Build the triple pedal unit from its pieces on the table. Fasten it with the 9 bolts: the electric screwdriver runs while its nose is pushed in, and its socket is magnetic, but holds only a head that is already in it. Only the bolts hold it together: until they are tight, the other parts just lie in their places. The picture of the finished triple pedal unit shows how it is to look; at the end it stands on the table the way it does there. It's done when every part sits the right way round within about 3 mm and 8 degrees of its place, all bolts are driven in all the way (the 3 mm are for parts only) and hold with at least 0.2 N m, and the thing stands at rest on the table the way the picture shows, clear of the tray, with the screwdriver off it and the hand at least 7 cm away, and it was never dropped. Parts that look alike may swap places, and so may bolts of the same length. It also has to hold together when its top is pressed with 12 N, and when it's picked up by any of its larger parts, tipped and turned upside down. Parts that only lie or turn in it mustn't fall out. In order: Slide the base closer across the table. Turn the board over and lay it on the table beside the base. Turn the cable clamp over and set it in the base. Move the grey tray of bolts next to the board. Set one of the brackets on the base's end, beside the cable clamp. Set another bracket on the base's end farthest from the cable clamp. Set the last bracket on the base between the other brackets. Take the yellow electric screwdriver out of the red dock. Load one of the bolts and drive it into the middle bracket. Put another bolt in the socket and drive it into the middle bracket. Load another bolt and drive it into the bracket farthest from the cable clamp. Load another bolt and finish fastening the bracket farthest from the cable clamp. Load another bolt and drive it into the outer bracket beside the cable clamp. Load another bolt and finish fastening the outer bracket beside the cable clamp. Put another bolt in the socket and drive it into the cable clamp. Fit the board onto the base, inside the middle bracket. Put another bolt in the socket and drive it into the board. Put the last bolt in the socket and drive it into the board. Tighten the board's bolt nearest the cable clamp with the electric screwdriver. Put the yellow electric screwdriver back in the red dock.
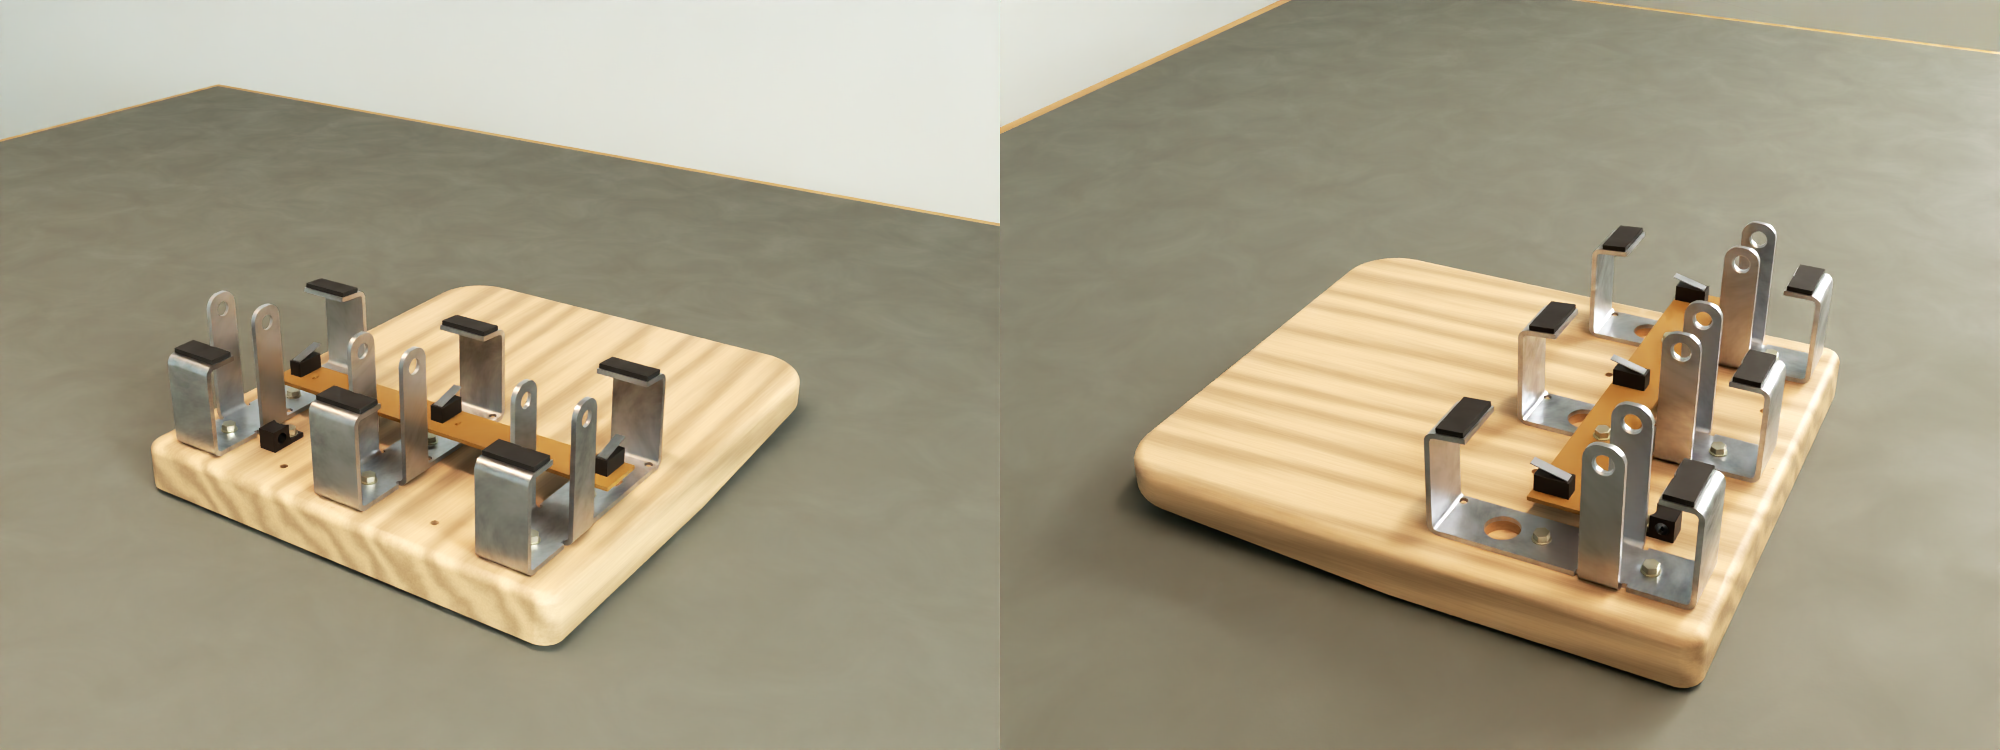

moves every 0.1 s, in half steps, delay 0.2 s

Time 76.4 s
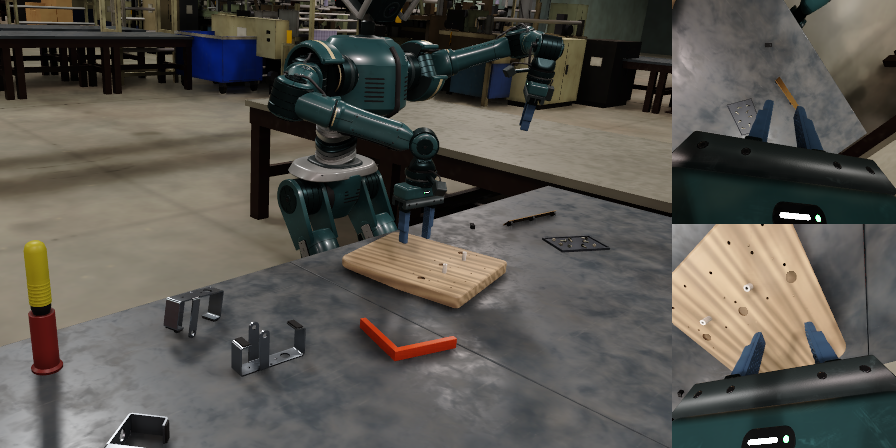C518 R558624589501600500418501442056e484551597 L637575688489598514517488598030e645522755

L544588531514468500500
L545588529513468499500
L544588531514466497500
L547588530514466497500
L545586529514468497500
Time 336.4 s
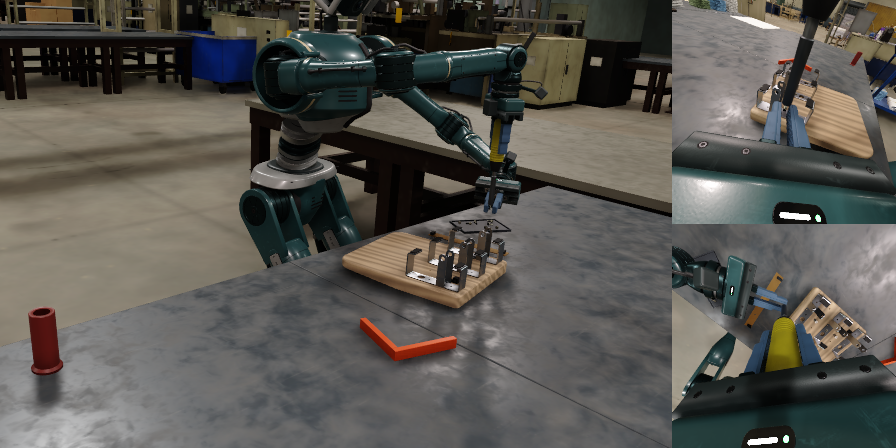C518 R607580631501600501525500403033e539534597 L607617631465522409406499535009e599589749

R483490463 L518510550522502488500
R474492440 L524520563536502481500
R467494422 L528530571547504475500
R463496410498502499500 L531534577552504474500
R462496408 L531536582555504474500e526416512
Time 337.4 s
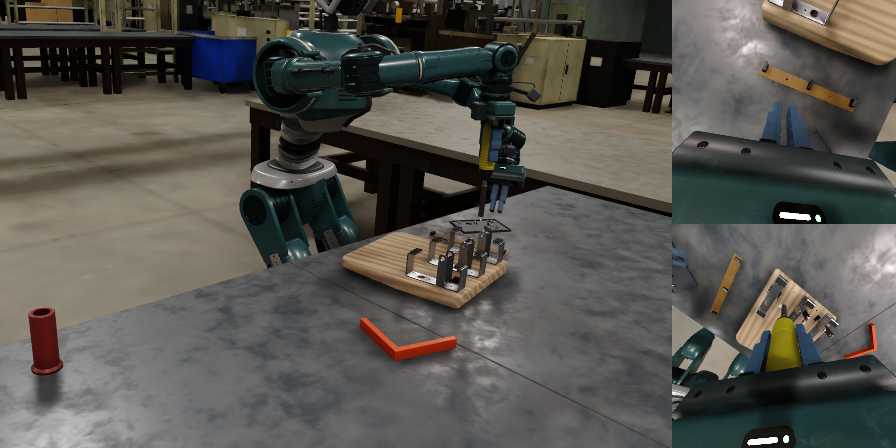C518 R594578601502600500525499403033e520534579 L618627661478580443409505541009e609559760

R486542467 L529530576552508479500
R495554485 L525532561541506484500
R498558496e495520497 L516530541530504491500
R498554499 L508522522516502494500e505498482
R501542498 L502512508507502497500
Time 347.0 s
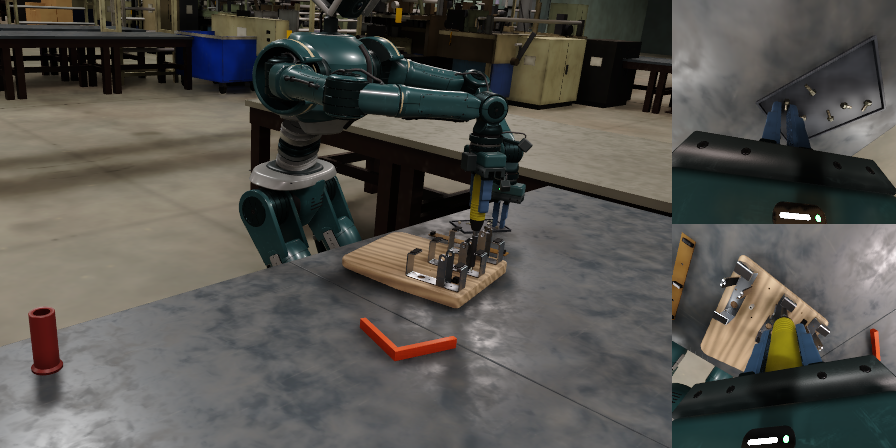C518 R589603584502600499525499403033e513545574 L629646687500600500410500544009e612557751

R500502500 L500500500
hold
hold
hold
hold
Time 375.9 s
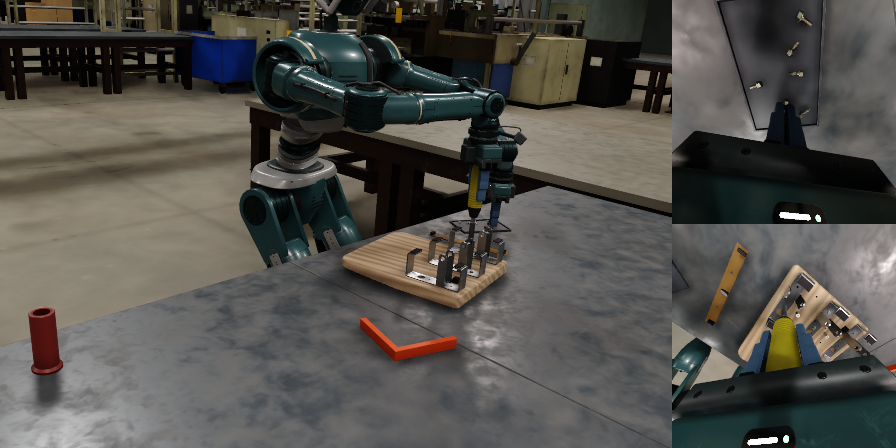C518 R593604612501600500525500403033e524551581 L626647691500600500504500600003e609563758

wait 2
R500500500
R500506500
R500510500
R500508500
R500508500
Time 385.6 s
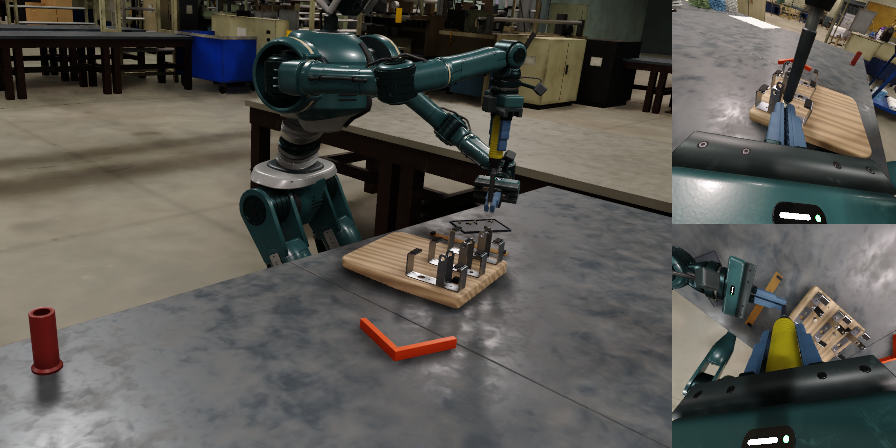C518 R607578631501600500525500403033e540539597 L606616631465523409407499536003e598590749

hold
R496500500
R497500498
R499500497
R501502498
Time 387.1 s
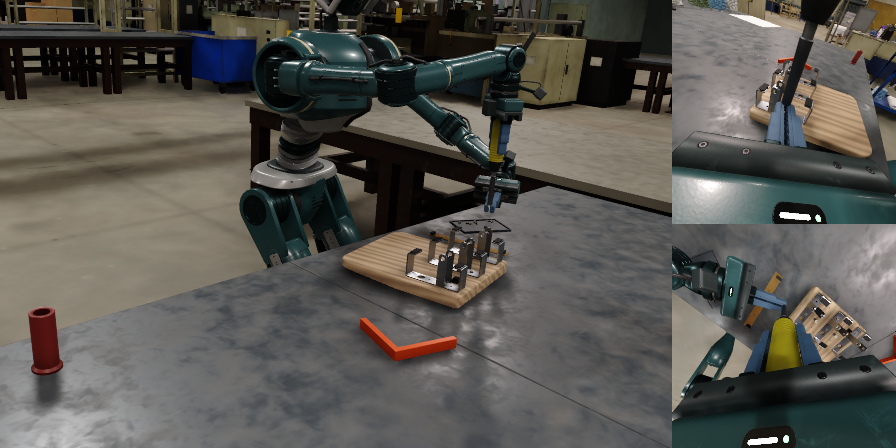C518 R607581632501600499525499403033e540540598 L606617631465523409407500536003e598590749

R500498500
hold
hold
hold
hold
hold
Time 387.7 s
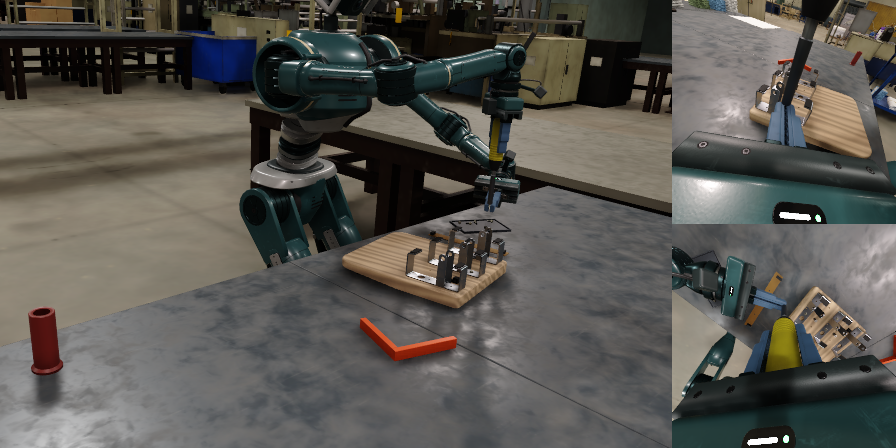C518 R607580632501600500525500403033e540539597 L606616631465523409407500536002e598590749

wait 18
R500498500501500498500
L500500500500500500514
L500500500500500500508
hold
hold
hold
hold
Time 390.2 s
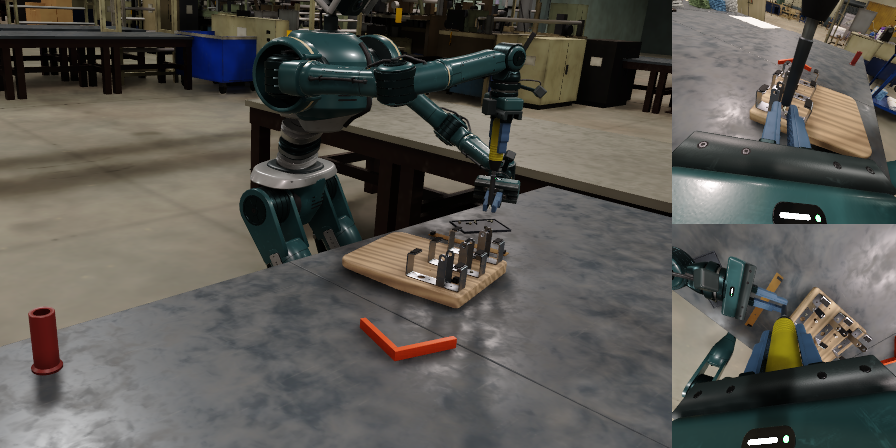C518 R607580632502600500525500403033e539540597 L606616631465523409407500535010e598590749

hold
R498496499 L500498507502500501500
R498494496 L504498517503500502500e508486517
R495492482 L507502533513496506500
R491492463 L508508550525494509500
R486492436 L504514560541490514500
R483496415498500499500 L499524564555484521500
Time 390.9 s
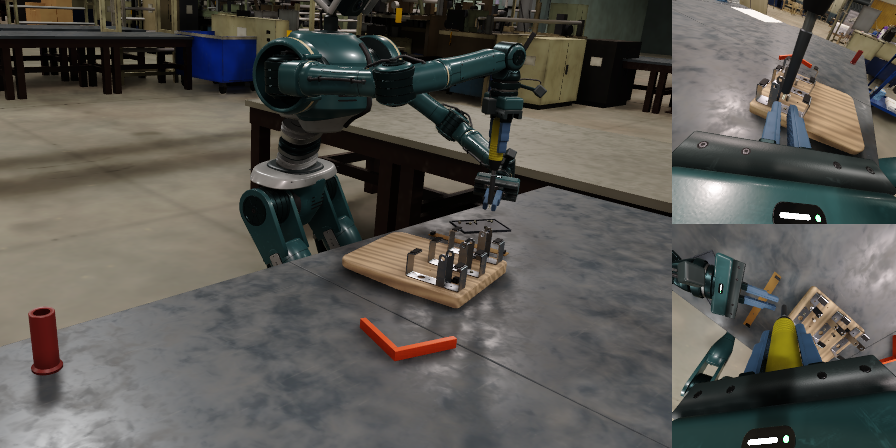C518 R606579629501600500525500403033e539539596 L607616636466528410406494533010e600587752

R485506409 L498530570561476523500
R486518419498500499500 L499530575563470524500
R491532444 L499530578564466522500
R496548469 L501532577565462518500
R500558488 L499532575562458514500
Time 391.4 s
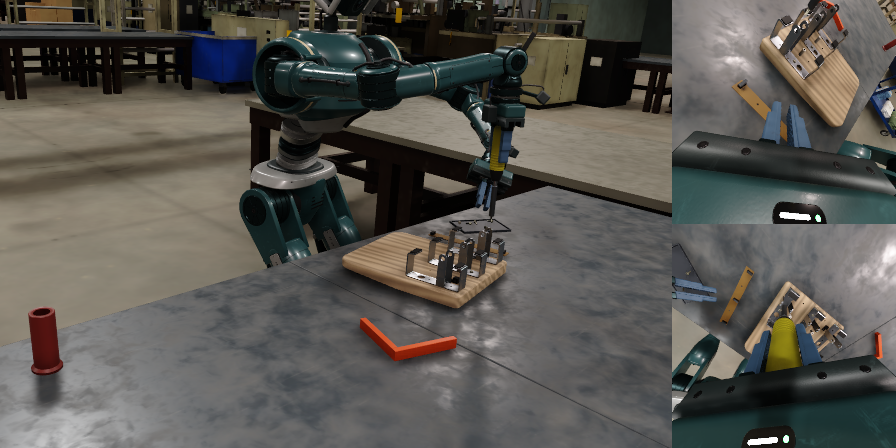C518 R602581608502600499525499403033e530540586 L607623654474564428406465503010e607565762

R501560498 L499532578562456511500
R500552500 L499530578561454506500
R500540500 L499526578558450502500
R500522500 L499526575554450497500
R502508501 L497528572549452494500
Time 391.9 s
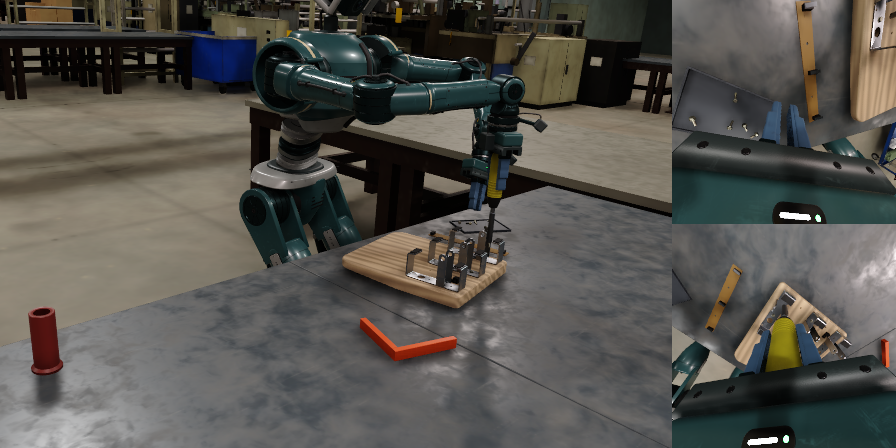C518 R602596605502600499525498403033e528548584 L607631675488593465420470447010e610548762

L495528559540460493500
R499498502 L496528543530472493500
L498522525517484496500
L498514511
L499508502503498499500
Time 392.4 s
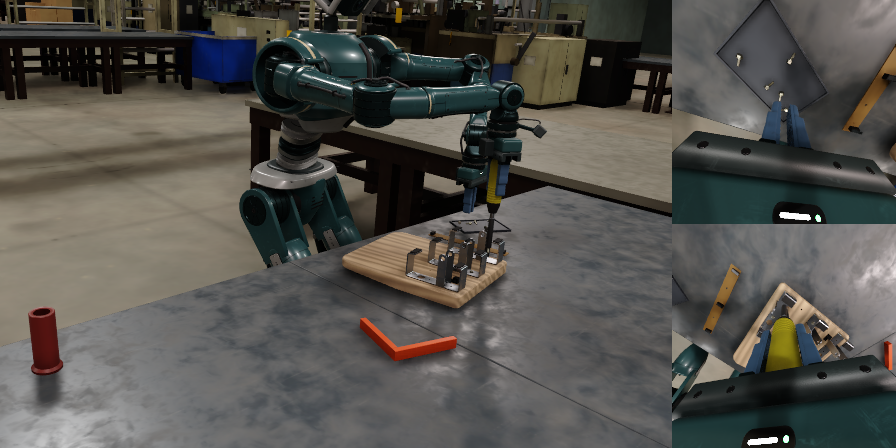C518 R602599605502600499525498403033e528549584 L606638690500600498444499417010e612545756

hold
hold
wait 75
R500498500
R503502499 L500500500500496500500
R506506499 L500504500500490500500
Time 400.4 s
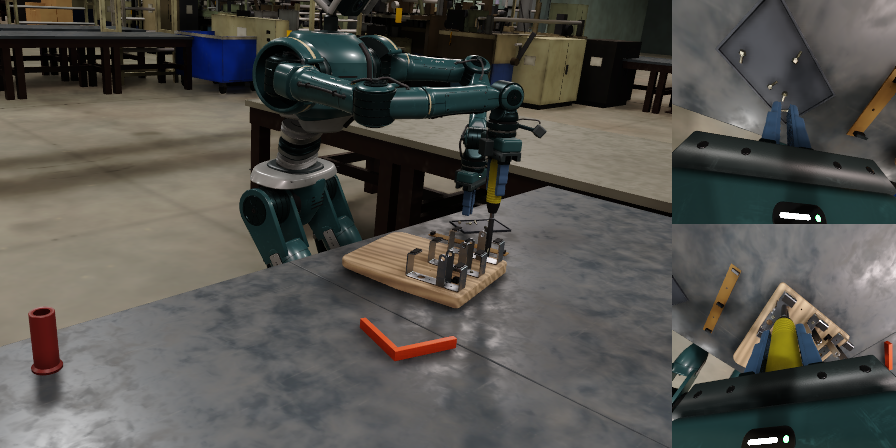C518 R602599605502600499525498403033e528549584 L606639690500600500446500416010e612546755

R506510499 L499510502500482500500
R506512499 L497516501500476500500
R503512499 L497522501500478500500
R502510501 L500526500500484500500e501510491
R502508501 L500524500
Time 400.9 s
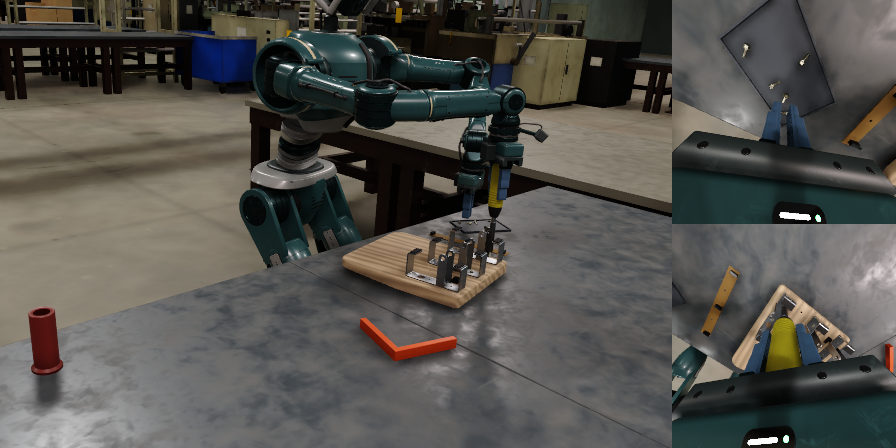C518 R604601605502600499525498403033e529550585 L606642690500600500459500409010e612548755

R500508500 L500518500
R498506499 L501512503
R500504500
hold
hold
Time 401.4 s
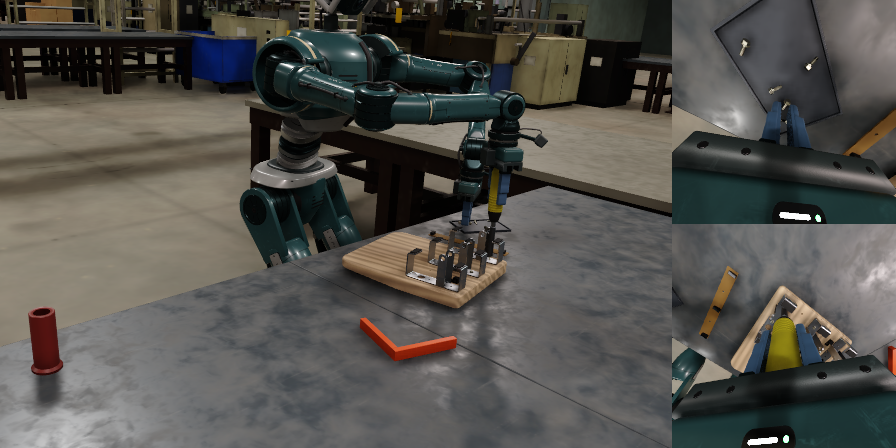C518 R604604605502600499525498403033e529551585 L606647690500600500463500407010e612550753

L500500500500500500490
hold
hold
hold
hold
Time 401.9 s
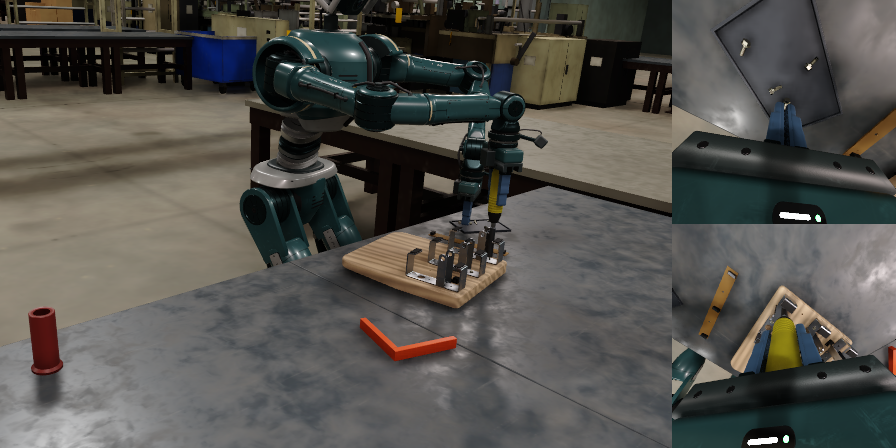C518 R604604605502600499525498403033e529551586 L606647690500600500463500407003e612550753

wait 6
R500504500
R500508500
R500508500
R500506500
R500510500
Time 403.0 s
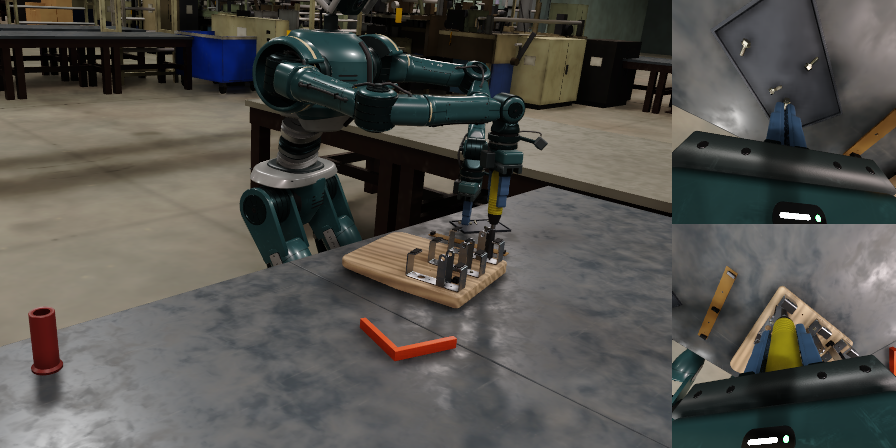C518 R604605605502600499525498403033e529552586 L606647691500600500463500407003e612550753

R500512500
R500512500
R500512500
R500512500
R500514500
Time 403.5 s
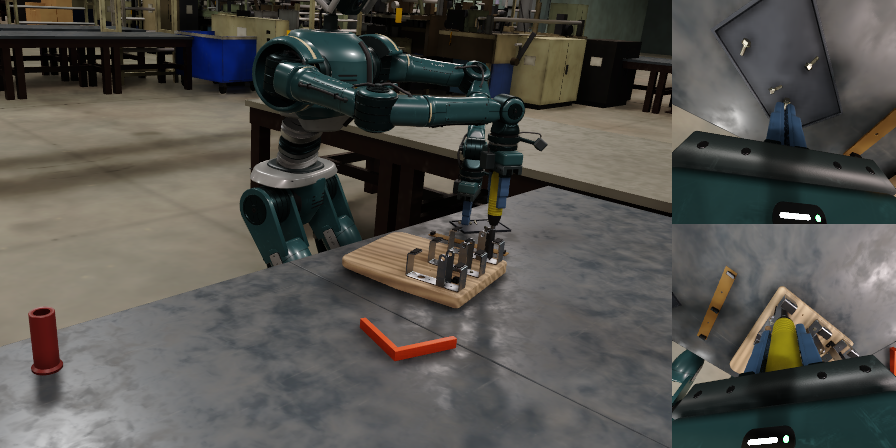C518 R604606605502600499525498403033e529552586 L606647691500600500463500407003e612550753

hold
hold
R500514500
hold
hold
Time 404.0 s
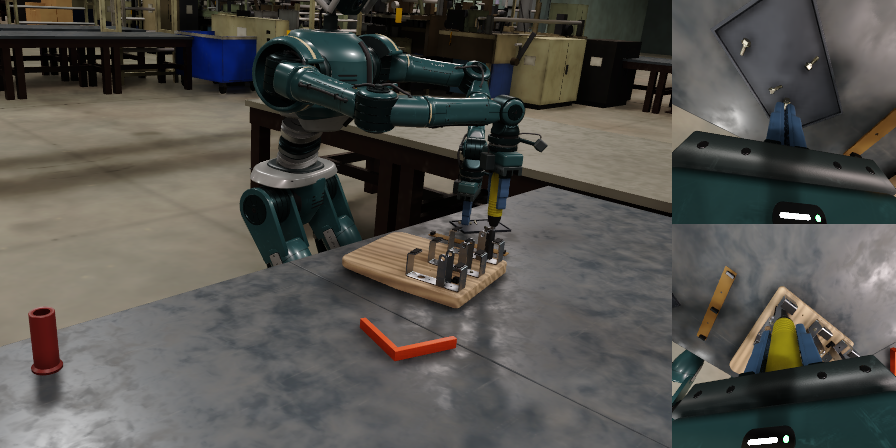C518 R604606605502600499525498403033e529552586 L606647691500600500463500407003e612551753

R500514500
hold
R498514499
hold
R500516500
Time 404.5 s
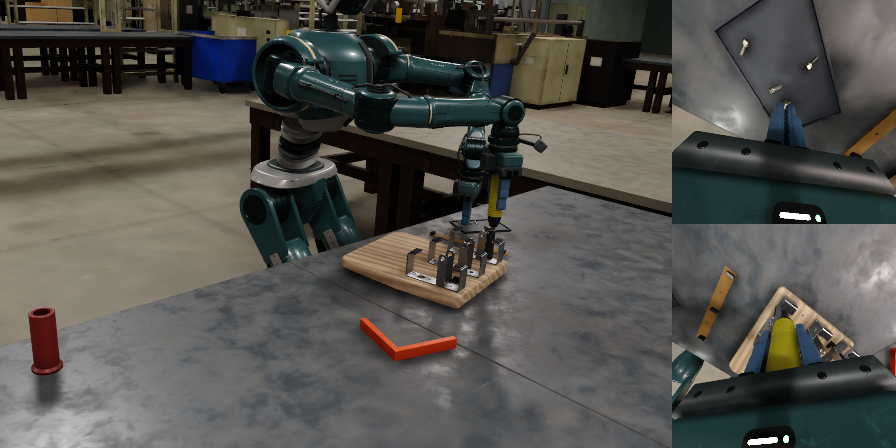C518 R604607605502600499525498403033e530553586 L606647691500600500463500407003e612550753

hold
hold
hold
hold
hold
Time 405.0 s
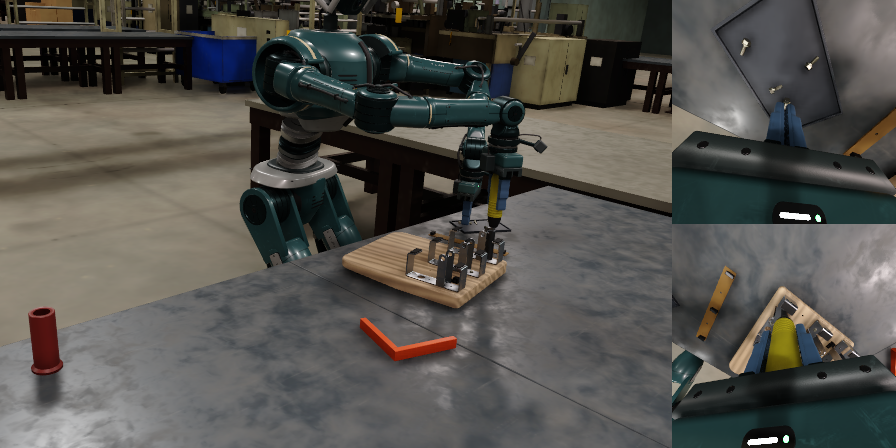C518 R604607605502600499525498403033e530553586 L606647691500600500463500407003e612550753

R498514499
hold
R500514500
R500514500
hold
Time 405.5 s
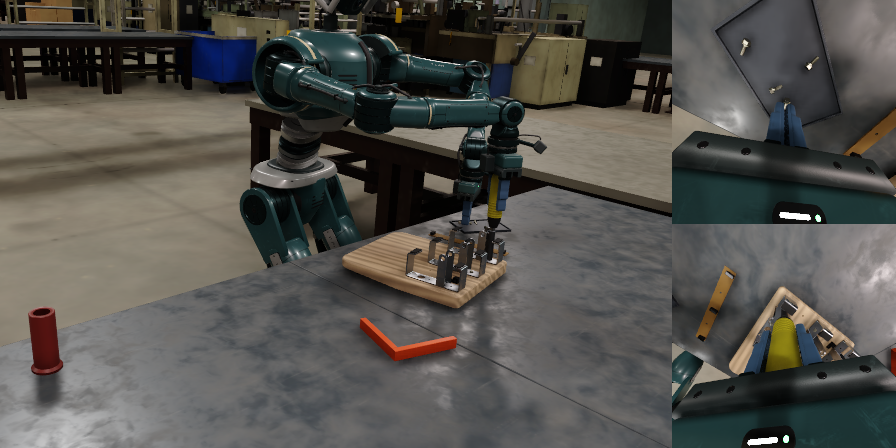C518 R604607605502600499525498403033e529553586 L606647691500600500463500407003e612550753

hold
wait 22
L501500498
R500510500 L501494498
R500500500 L502484494497504501500
R498484499 L500470486492510502500
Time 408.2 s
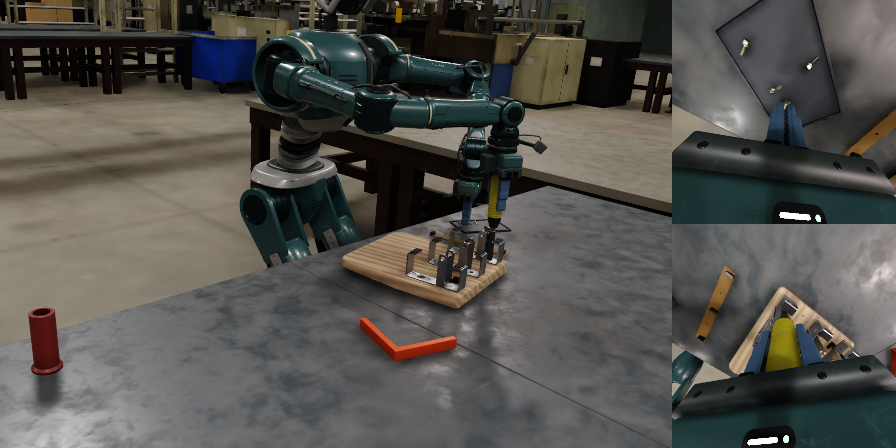C518 R604607605502600499525498403033e529553586 L606647691500600500463500407003e612550753

R497464501 L500464471482520505500
R494438501 L497462450470534507500
R491418503 L497464434458546506500
R491412506 L498470422452554505500
R497408512 L499472416447554501500
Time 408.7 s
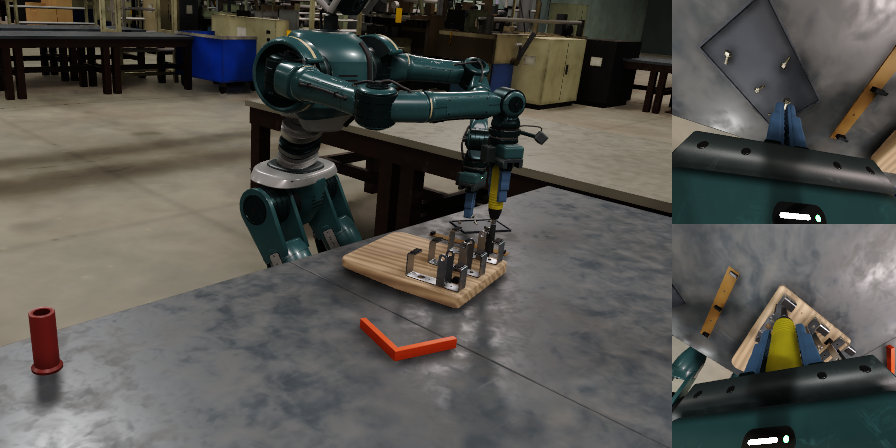C518 R604602605502600499525498403033e529549585 L606640686497600491453491412003e612548757

R501408524 L500470415443554496500
R506418542 L503470418442552491500
R512438563 L503468418440548485500
R516464579502500501500 L501468417438546481500
R516486582 L500468419436542478500
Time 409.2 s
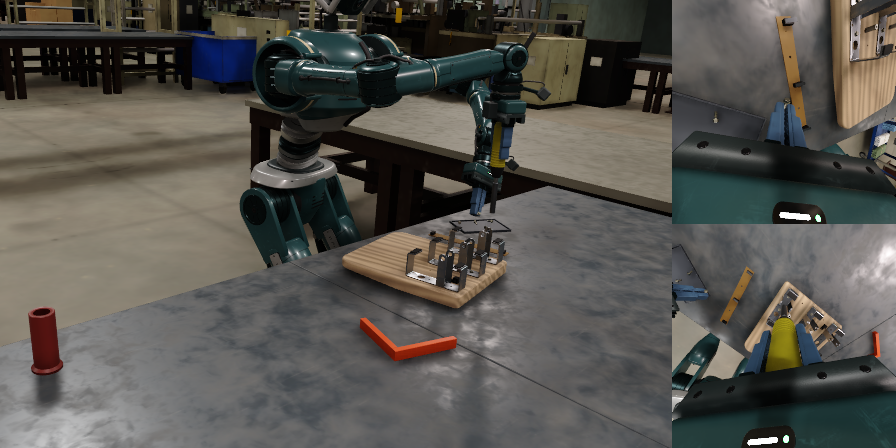C518 R603577610502600499525498403033e531538587 L606631663481583448417458463003e610554759

R514504571502500501500 L499468421434536474500
R506514549 L499464421433532471500
R501516527 L498464425436528470500
R500510512 L498468437444520473500
R500504504 L497476453455514478500
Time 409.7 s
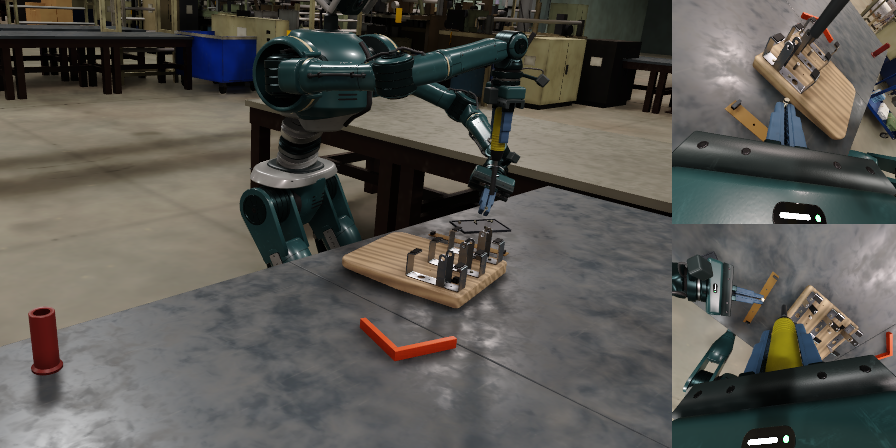C518 R606573628501600500525500403033e539536596 L606623644471552420406469515003e605575756

L500484471471508486500
L500494486485502493500
L500498496495500497500
hold
hold
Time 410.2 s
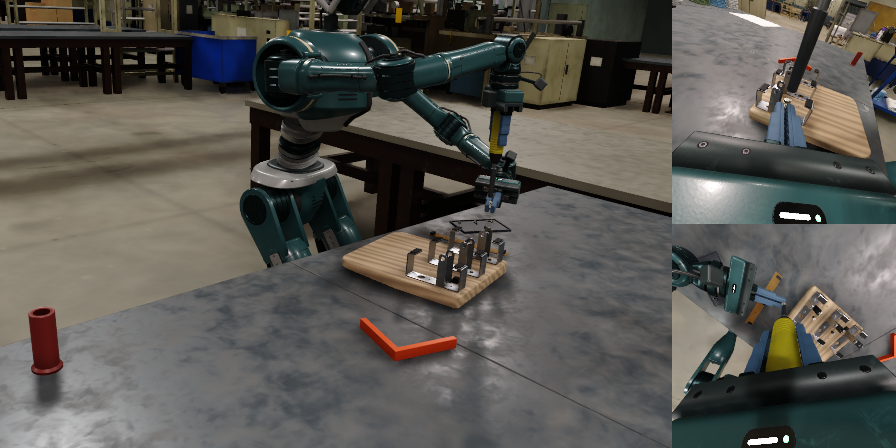C518 R606575631501600500525500403033e539537597 L606617630465523409406498535003e598590748

hold
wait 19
R502500501
R503504499
R503508499
R502510501
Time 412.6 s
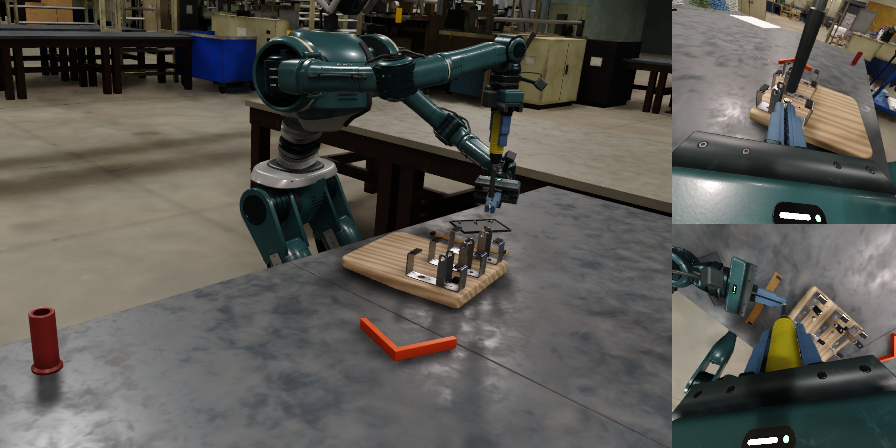C518 R606576631502600500525500403033e539537597 L606616630466523409406499535003e598590748

R501510503
R502508501
R503504499
R502502501
R498500503
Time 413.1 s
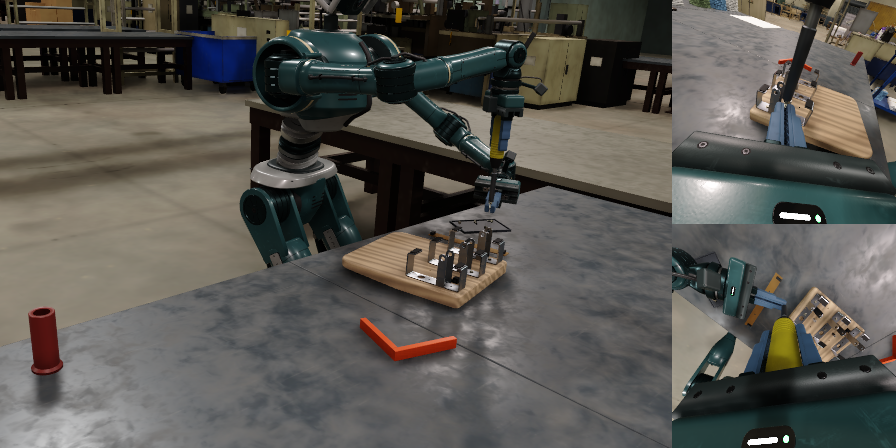C518 R607578631502600500525500403033e539538597 L606616630466523409406499535003e598590748

R495500504
R494500501
R495500497
R497500493
R502502494
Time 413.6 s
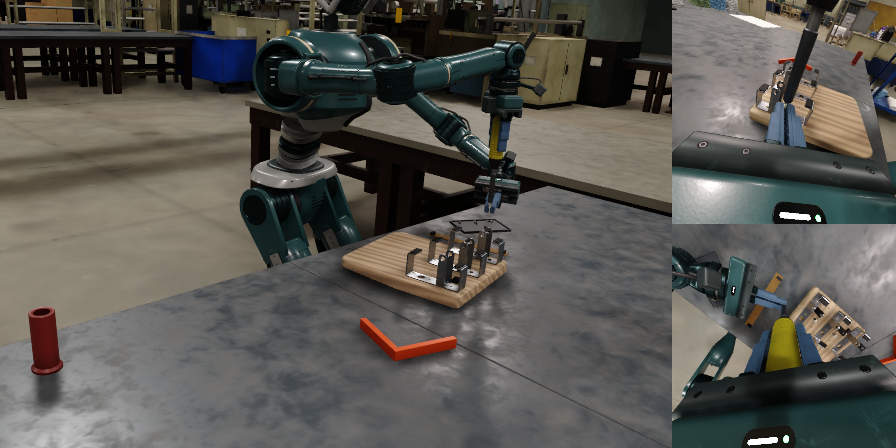C518 R606579631502600500525500403033e539539597 L606617630466523409406499535003e598590748

R503504499
R501508506
R501510506
R501512506 L498494499
R501512503
